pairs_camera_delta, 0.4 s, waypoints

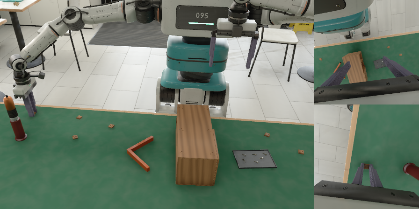R -591 36 1339, -1 82 57, -4 57 -82, 20. L 275 -155 1073, -1 82 57, 99 7 -7, 128. Base. Camera 813, 1 -82 -57

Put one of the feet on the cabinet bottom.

R: position x=+1 y=-6 z=-6 rotation rx=+0.1 ry=+0.0 rz=+0.0 grip=-20 | L: position x=+0 y=+0 z=+0 | base forward=+0 left=+0 turn_left=+0.0
